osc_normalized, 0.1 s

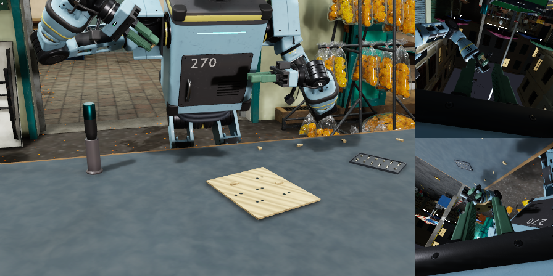R 428 -275 378, 0 78 -62, -69 -45 -56, 26. L 401 33 264, 0 -100 0, 100 0 -1, 26. Base. Camera 1618 -414 513, -92 23 -32, 24 97 0

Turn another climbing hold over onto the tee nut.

[-0.013, 0.096, -0.002, 0.063, -0.071, 0.048, 0.62, 0.000, 0.000, 0.000, 0.000, 0.000, 0.000, 0.52, 0.000, 0.000, 0.000]
